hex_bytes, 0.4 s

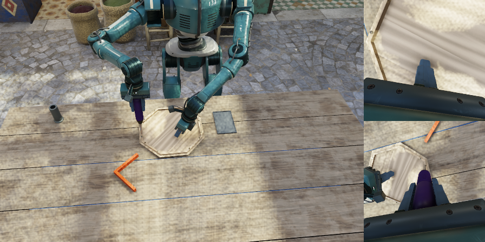R -180 841 824, 0 100 -1, -100 0 -8, 33. L -18 1039 845, -38 93 -1, 39 17 91, 0. Base. Camera 1064, 0 75 67, 100 0 0

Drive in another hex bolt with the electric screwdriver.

7C38307F6800800800FFF800800800800800800FFF800800800
